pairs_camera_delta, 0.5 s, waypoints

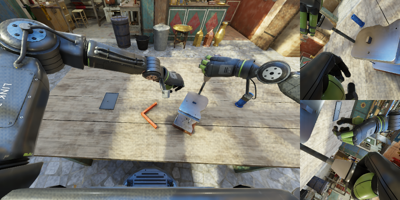R 252 -156 495, -8 -50 86, -99 13 -2, 0, tips 16 42 123, 21 49 125, 4 45 122, -12 47 122, -27 48 109. L 120 -45 556, 6 43 90, -95 30 -8, 5, tips 18 -33 107, 18 -61 108, 7 -44 74, -10 -40 66, -21 -39 59. Base. Head 0 50. Camera 578, 0 -64 -77

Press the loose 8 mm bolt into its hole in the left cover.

R: position x=+3 y=+0 z=-3 rotation rx=+0.5 ry=-1.3 rz=+1.1 thumb thumb_x=+8 thumb_y=+23 thumb_z=-10 index index_x=-3 index_y=-26 index_z=-15 middle middle_x=+0 middle_y=-2 middle_z=-1 little little_x=+0 little_y=+0 little_z=+0 | L: position x=+0 y=+0 z=+0 grip=-1 thumb thumb_x=+0 thumb_y=-1 thumb_z=+0 index index_x=+0 index_y=+0 index_z=+0 middle middle_x=+0 middle_y=+0 middle_z=+0 ring ring_x=+0 ring_y=+0 ring_z=-1 little little_x=+0 little_y=+0 little_z=+0 | base forward=+0 left=+0 turn_left=+0.0
